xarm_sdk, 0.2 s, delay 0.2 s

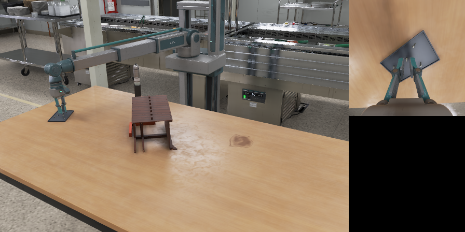R 1018 -226 39, 1 9 -100, 100 -9 0, 13. Base. Camera 2161 1266 763, -76 -50 -40, -54 84 -3
arm.set_servo_cartesian([1017.9, -226.2, 39.0, -179.8, -5.2, 84.9])
arm.set_gripper_position(119)
base.move(0.0, 0.0, 0.0)

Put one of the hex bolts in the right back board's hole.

arm.set_servo_cartesian([1017.8, -218.6, 19.4, -179.8, -5.3, 82.3])
